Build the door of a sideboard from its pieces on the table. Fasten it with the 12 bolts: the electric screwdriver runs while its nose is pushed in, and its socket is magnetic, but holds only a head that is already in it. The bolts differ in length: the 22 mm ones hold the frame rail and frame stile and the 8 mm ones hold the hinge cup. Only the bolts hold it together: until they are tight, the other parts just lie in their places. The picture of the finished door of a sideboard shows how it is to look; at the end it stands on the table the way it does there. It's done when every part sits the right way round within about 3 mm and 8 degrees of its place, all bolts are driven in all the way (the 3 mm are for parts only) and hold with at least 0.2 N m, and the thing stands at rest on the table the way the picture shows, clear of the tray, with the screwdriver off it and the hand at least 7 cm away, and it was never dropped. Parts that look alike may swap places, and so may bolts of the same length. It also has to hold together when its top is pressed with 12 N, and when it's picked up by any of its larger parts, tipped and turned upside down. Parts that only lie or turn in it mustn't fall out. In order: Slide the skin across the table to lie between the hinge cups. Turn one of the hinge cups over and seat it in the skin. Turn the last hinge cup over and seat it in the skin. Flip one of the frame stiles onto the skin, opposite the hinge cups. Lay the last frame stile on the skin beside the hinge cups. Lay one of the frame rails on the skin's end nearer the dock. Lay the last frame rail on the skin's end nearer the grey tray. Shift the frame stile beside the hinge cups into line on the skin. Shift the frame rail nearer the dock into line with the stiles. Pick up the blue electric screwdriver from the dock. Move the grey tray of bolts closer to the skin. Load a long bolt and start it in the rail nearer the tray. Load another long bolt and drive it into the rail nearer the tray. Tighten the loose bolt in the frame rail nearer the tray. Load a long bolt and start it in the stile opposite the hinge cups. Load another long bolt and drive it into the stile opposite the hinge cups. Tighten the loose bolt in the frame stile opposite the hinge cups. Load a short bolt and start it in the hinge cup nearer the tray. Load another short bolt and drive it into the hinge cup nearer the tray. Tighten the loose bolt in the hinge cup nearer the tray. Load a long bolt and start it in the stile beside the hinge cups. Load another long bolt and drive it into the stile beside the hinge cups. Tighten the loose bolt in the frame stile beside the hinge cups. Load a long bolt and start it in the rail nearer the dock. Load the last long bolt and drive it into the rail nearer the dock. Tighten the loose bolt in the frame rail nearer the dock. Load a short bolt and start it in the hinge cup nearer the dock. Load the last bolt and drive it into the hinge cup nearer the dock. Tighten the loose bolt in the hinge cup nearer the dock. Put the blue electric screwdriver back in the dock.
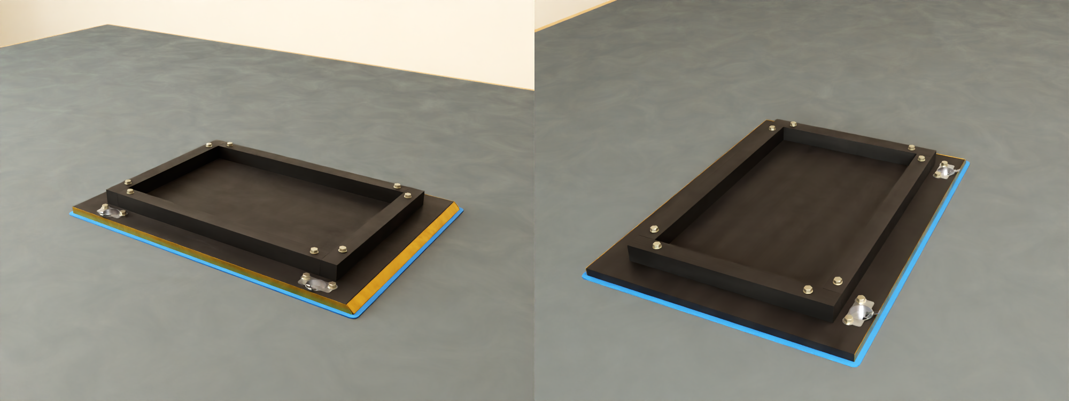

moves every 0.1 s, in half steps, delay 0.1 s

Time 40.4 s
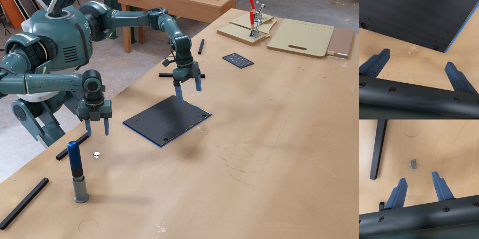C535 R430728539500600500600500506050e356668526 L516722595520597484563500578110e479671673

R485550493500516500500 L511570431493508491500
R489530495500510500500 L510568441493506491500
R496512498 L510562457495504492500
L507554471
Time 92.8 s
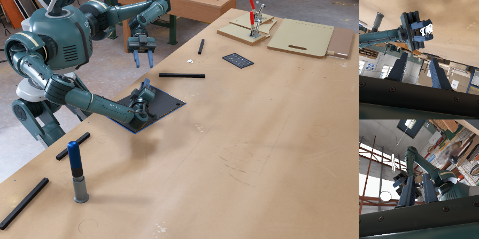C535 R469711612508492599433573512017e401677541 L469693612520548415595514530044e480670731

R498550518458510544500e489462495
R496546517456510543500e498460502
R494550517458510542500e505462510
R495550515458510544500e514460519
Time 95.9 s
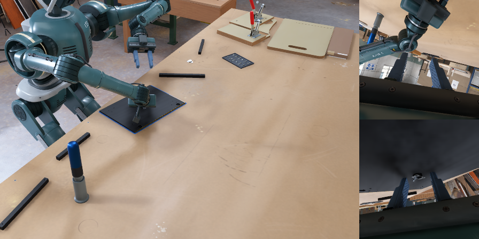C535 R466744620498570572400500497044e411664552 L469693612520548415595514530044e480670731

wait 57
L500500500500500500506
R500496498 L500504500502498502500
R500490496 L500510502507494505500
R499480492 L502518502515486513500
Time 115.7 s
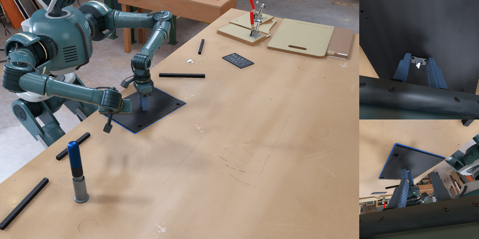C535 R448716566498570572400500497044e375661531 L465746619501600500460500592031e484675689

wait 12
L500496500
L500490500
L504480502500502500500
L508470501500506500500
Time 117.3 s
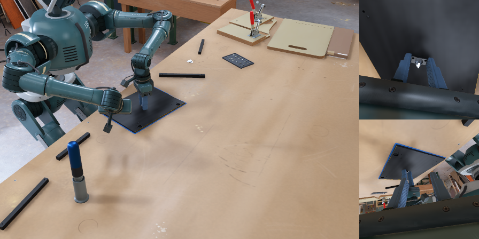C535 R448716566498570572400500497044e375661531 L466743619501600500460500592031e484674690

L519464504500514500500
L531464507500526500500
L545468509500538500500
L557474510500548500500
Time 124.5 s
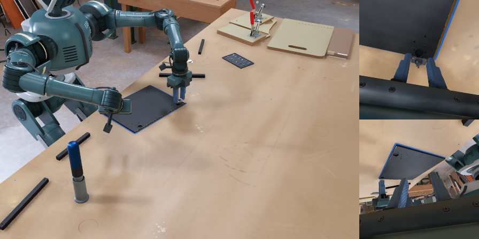C535 R448716566498570572400500497044e375661531 L504741627499600501566500575031e486677698

L491520507514502517500
L492520505511502511500
L496514504507500505500
L500508502
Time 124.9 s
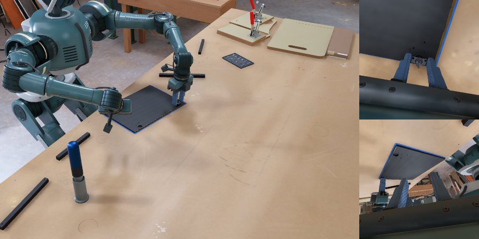C535 R448716566498570572400500497044e375661531 L502745628489599510567500574031e485680693

L502506500
L504504498
L504502498
L502502496498500498500
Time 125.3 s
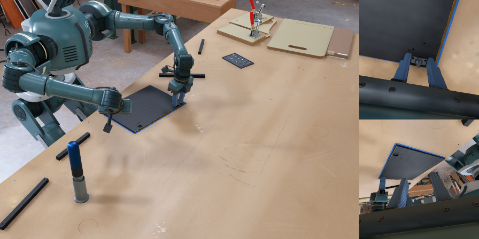C535 R448716566498570572400500497044e375661531 L503746628489599510567500574031e485680692

L502502498495500494500
L502502500491500489500
L502500500487500487500
L502500500487500487500
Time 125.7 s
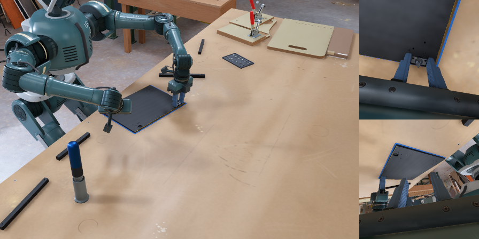C535 R448716566498570572400500497044e375661531 L503746628494600506567500574031e486680697

L500500500491500489500
hold
L500502500498500498500
hold
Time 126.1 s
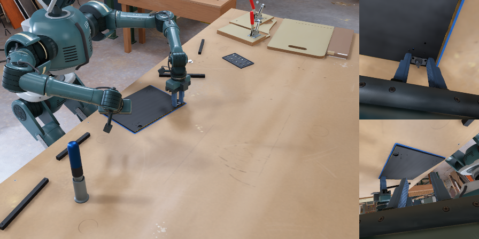C535 R448716566498570572400500497044e375661531 L503746628500600500567500574031e486679700

hold
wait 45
L500502500500500500514
L500502500500500500510
hold
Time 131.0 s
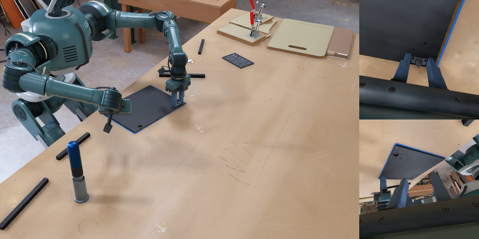C535 R448716566498570572400500497044e375661531 L503746628500600500567500574039e486679700

hold
L500500500
hold
hold
hold
L500498500
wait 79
L500498500
L500492500
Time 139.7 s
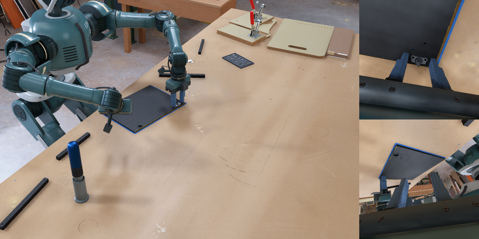C535 R448716566498570572400500497044e375661531 L503746628500600500567500574041e486679700

L500482502500498500500
L501470506500496500500
L501464512500488500500
L502464524500478500500
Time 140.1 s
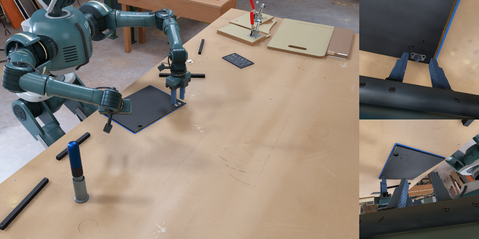C535 R448716566498570572400500497044e375661531 L503740629501600500564500577041e486677702

L504468540500466500500
L506474556500452500500
L509480563500444500508
L509482567500440502500e490484561
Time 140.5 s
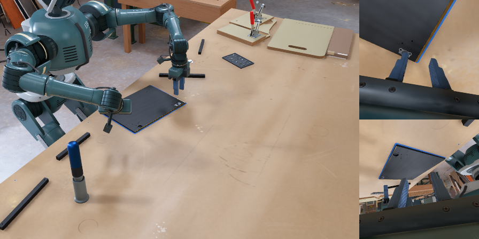C535 R448716566498570572400500497044e375661531 L504734640501600499536500593044e485674713

L509482567500440502500
L507484568500438500500
L507486570502438500500
L507486570502440502500
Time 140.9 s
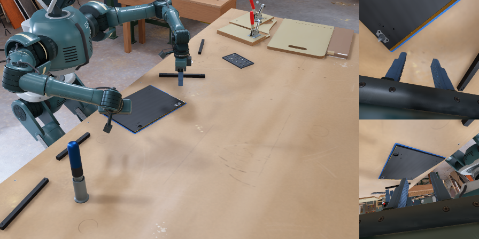C535 R448716566498570572400500497044e375661531 L506731655501600500490500600049e482672726

L507486570500440502500
L507490568500440500500
L507496568500438500500
L507498568500438500500
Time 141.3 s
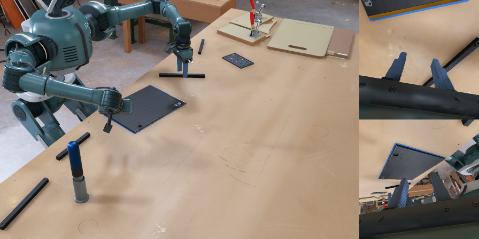C535 R448716566498570572400500497044e375661531 L507729670501600500447501585049e477672739

L509498569502440500500e473500549
Re500504498 L509498569502440500500
L507500568500440500500
L507500568500438502500
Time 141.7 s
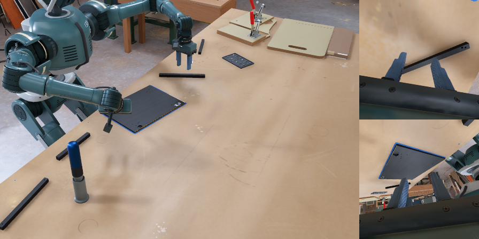C535 R448716566498570572400500497044e375662530 L509729685501600500415501553049e470674749

L509498567500438500500
L509502569500440500500
L507506568500440500500
L509508567500440500500
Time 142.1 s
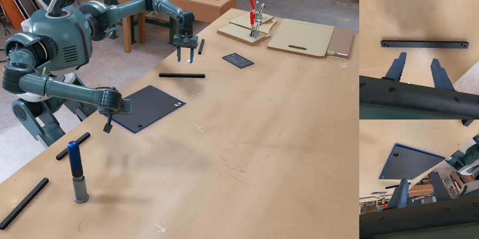C535 R448716566498570572400500497044e375662530 L510729699501600500400501510049e463676758

L509512567502440500500
L507514568502440500500
L507516568500438500500
L507516568500438500500
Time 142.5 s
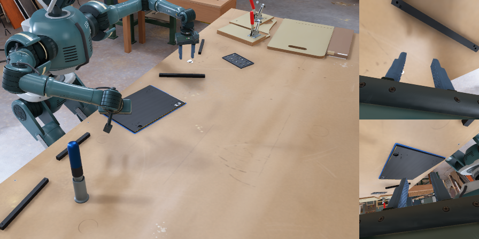C535 R448716566498570572400500497044e375662530 L512732714501600500407501464049e456678764

L507516570500440500500
L509516569500440500500
L509516565500442500500
L506514558500450500500
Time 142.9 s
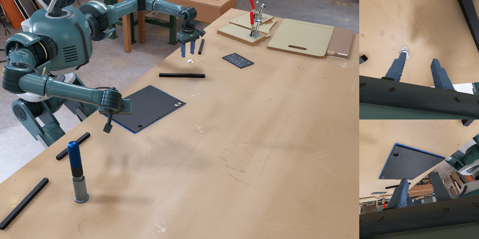C535 R448716566498570572400500497044e375662530 L514735729500600500432500427049e450680769

L504510544500460500500
L503506530502472500500
L504504520502484500500
L501502508500494500500
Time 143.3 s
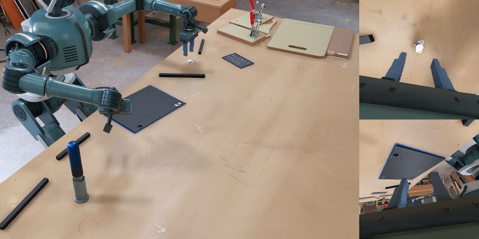C535 R448716566498570572400500497044e375662530 L515737736500600501450501414049e448681770

hold
L500500500
hold
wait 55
L500502498502500500477
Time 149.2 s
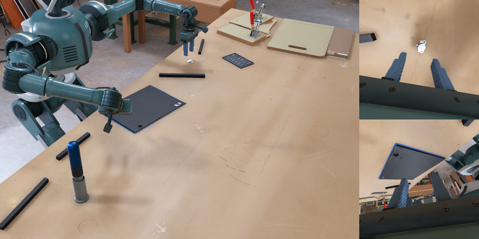C535 R448716566498570572400500497044e375662530 L515737736500600500450500413049e448681770

L502506496508500495500
L505514491513500493500
L507524491517500490500
L509530491519502488500
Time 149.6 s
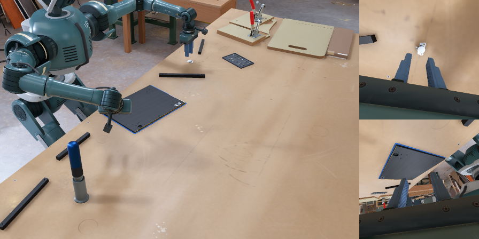C535 R448716566498570572400500497044e375662530 L516740735505599509450510414026e449681769

L507532493517502490500
L506530495513500493500
L504524500
L502516502
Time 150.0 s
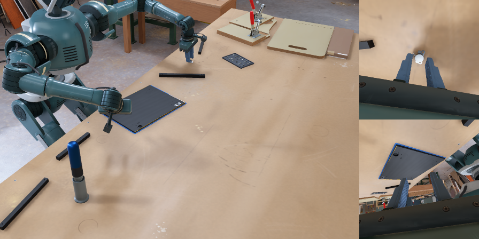C535 R448716566498570572400500497044e375662530 L517746734511598518451521416026e451681768

L502510502
L502506502
hold
hold
L500506500500500500473
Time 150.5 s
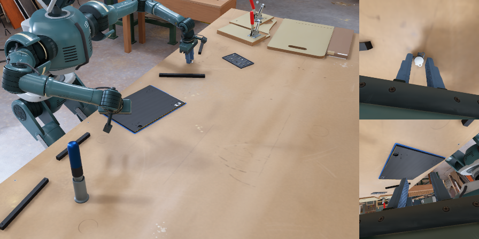C535 R447716566498570572400500497044e375662530 L517747734511598518451521416027e452681768

hold
L502504502
hold
hold
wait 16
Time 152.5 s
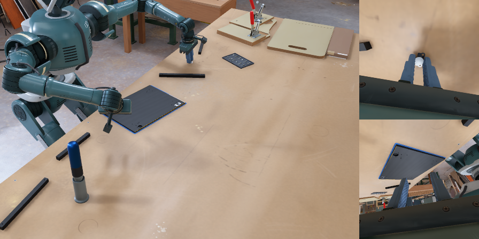C535 R448716566498570572400500497044e375662530 L517747734510598518450521416016e452681768

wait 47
R502500502502498498500 L500500502
R504496504501496494500 L500496502
R507492507501490486500 L500486500
R509486513501482474500 L499470492498504498500
R512482519503476466500 L496462478492508497500
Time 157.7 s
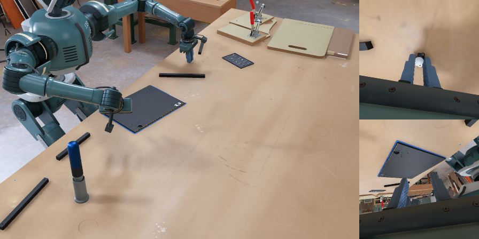C535 R449715567499569572401508492044e375663530 L517745734511598518450521416016e451681768

R517478524504470459500 L490456463483516496500
R519476528503466455500 L482452446473524495500
R519474528503466451500 L476452426465532492500
R519474528505466451500 L473454412459538490500
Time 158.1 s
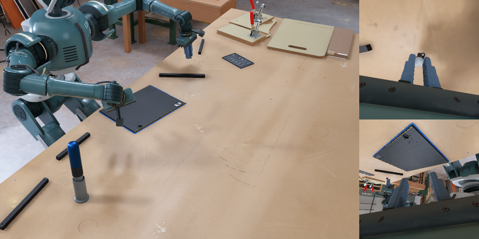C535 R452710572504567574412538470044e376664530 L514736724516599501439511421016e446681771

R517474526505466453500 L470452407457540488500
R519474526503466453500 L468450405455540489500
R519474528503466451500 L466450405453538489500
R517476528505466451500 L468452403451532489500
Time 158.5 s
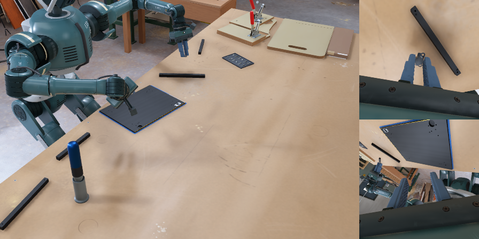C535 R456704578507563577441566452044e378667530 L508725704520592465419495442016e441681774

R517476528505466453500e515506505 L468454399449524489500
R517478526503466453500 L465454395445516492500
R517480526503466451500 L465456393441508494500
R517484526505466453500 L465458391439504496500
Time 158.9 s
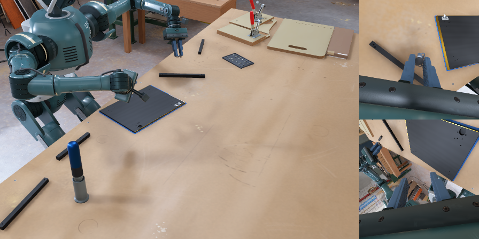C535 R460699584508558581482581444044e381669531 L500715682517570431410483460016e439682775

R517488526505466453500 L463458393439502496500
R517490526503468455500 L466462407444500500500
R512490521502474464500 L475472428454498503500
R510492517503480472500 L480480446464500506500
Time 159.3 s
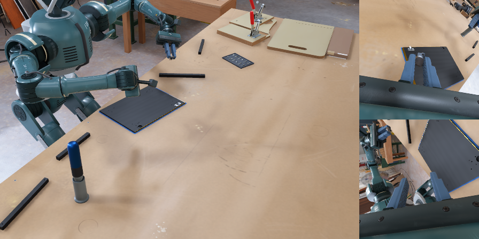C535 R463697590506553585523582447044e386672533 L493707661517536408409469471016e442682773

R508492515504482476500 L481484454471500507500
R507494513502484478500 L484486459473500509500
R507494511500488482500 L489490467479500508500
R505496510500488484500 L489492473483502508500
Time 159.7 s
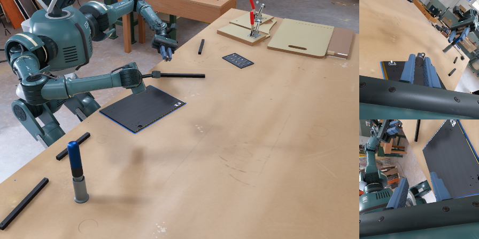C535 R465695593505551586544576453044e389674534 L489703652516516403411459479016e447682771

R505496508502488484500 L489494475483502510500
R505496510503490486500 L489494475483502510500
R505496510503490486500 L489494475483502510500e528488481
R507494511502486480500 L489492469479502512500
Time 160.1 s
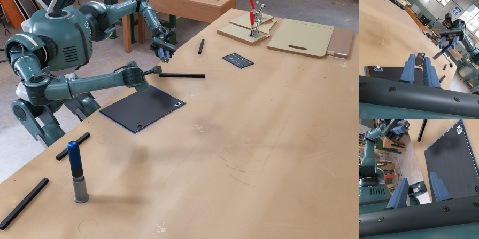C535 R466694595503549587556571458044e391675535 L487702646513505401414451486016e452681767

R510492515501480472500 L486488459470502517500
R512494519503476468500 L483488451464502522500
R514492521502472462500 L480486444459502528500
R515494525504468457500 L475484436453504531500e576524416
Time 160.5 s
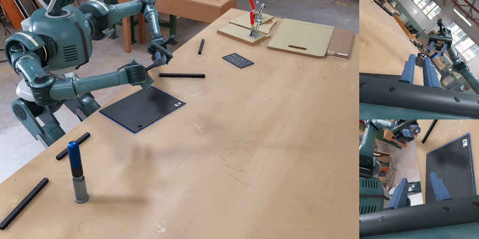C535 R468693598500547588576557469044e396677537 L483699637512484402422437501016e464682757

R515496527503466453500 L477486436453504531500
R515498527505466451500 L480490444459504528500
R515498527505466451500 L484492457468502521500
R515500527503466453500 L489492473477502514500
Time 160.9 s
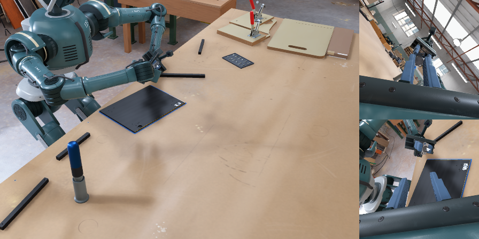C535 R471692604494546589596527493044e403680543 L478697624515456411438426526016e476690739

R515500527503466453500 L495496486487502507500e515512468
R515502527503466453500e531504529 L497498494
R515502527503466451500 L498498498
R515498527505466451500 L498498500500500500500
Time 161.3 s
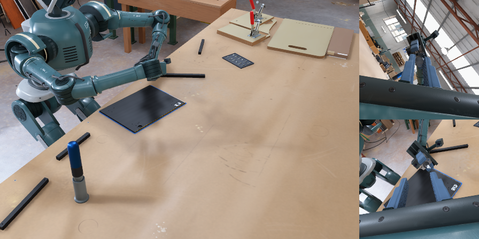C535 R475692609487547587598492518044e410681549 L477696621517450415442426532016e478692735

R515502525504468457500
R514502521502472462500
R510500515503480470500
R505500510502486482500
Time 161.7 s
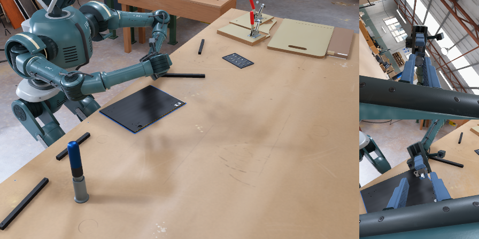C535 R478692614483550585584463539044e415681555 L477696621517450415442426532016e478692735

R503502506501494490500
R502500504500498496500
hold
hold
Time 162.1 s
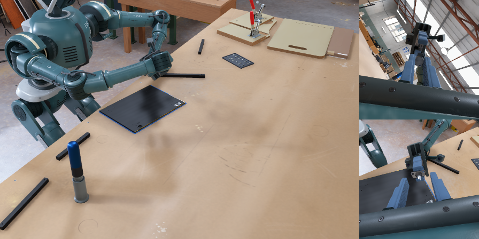C535 R478692615482550585580457542044e416681556 L477696621517450415442426532016e478692735

hold
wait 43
R498502502
R497504506
R495506511
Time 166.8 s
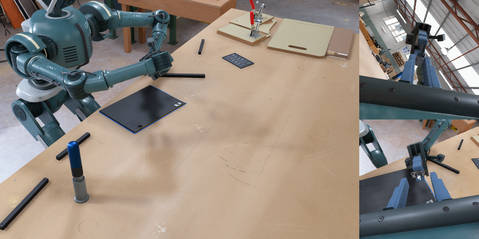C535 R478693616482550585580457542044e416682556 L477696621517450415442426532016e478692735

R495508515
R496510517
R496510519
R495508515
